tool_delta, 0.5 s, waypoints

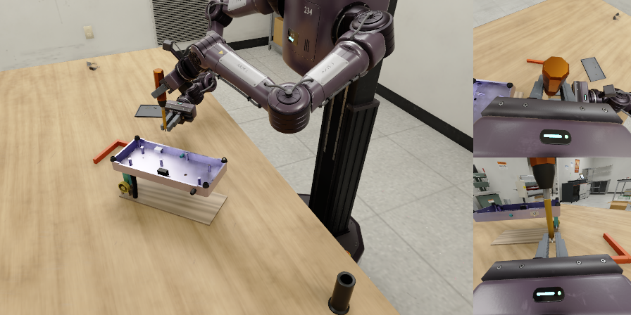R -235 673 1065, -35 10 -93, -94 0 35, 12. L -243 538 1058, -72 64 27, 35 0 94, 29. Base. Camera 782, 0 60 80, 100 0 0

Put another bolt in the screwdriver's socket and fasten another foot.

R488507465498493516499 L516495479501500500491 B500500500
